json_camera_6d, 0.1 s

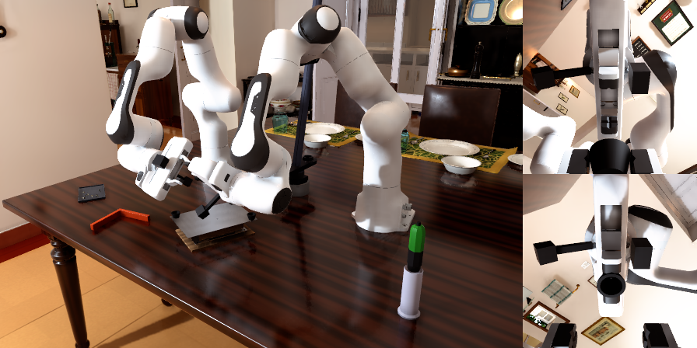R -226 -5 1251, 78 20 -60, 42 -87 26, 44. L -168 8 1207, -78 -20 59, -46 -46 -76, 27. Camera 632, -2 -94 -35
{"right": {"position": [-0.226, -0.005, 1.251], "rotation": [0.463, 0.459, 0.758, 0.424, -0.866, 0.265], "gripper": 0.044}, "left": {"position": [-0.168, 0.008, 1.207], "rotation": [-0.426, 0.864, -0.268, -0.457, -0.461, -0.761], "gripper": 0.027}}

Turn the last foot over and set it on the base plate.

{"right": {"position": [-0.224, -0.004, 1.249], "rotation": [0.463, 0.459, 0.758, 0.424, -0.866, 0.265], "gripper": 0.044}, "left": {"position": [-0.168, 0.008, 1.207], "rotation": [-0.426, 0.864, -0.268, -0.457, -0.461, -0.761], "gripper": 0.024}}
